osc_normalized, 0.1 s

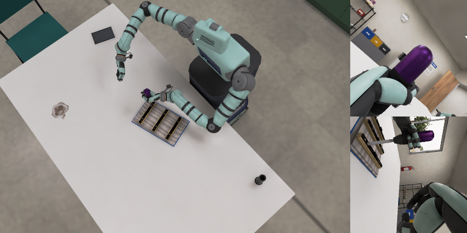R 585 -325 151, 69 8 -72, 28 89 37, 3, tips 14 28 91, 15 50 91, 5 37 62. L 531 -149 189, 26 -96 12, -96 -27 -8, 0, tips 30 -52 87, 16 -29 66, 5 -26 63. Base. Camera 830 636 1909, -19 -29 -94, -76 64 -5

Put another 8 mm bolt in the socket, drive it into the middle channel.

[0.000, 0.000, 0.000, 0.000, 0.000, 0.000, 0.93, 0.000, 0.000, 0.000, 0.000, 0.000, 0.000, 0.000, 0.000, 0.000, 0.000, 0.000, 0.000, 0.000, 0.000, 0.000, 1.00, 0.000, 0.000, 0.000, 0.000, 0.000, 0.000, 0.000, 0.000, 0.000, 0.000, 0.000, 0.000]
